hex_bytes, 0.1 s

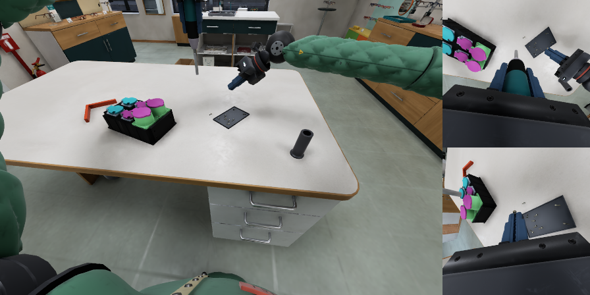R 42 294 622, -68 70 22, 68 49 54, 2. L -91 106 623, 0 100 0, 99 -1 -10, 36. Base. Camera 443, 0 72 70, 100 0 0

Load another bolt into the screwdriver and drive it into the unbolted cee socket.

8557BD8428808B86BDF9685C8577FD800800800BA4800800800
